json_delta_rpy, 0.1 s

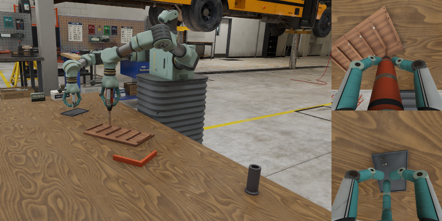R 611 -177 45, 0 0 -100, -11 -99 0, 13, tips 0 -15 132, 13 7 132, -13 8 133. L 524 184 137, 2 0 -100, 50 -87 1, 25, tips 0 21 145, 17 -10 145, -18 -10 145. Base. Camera 1074 1505 502, -54 -80 -27, -83 55 4

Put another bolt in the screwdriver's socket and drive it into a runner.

{"left": {"position": {"x": 0.5, "y": 0.1, "z": -1.7}, "grip": 0.07}}
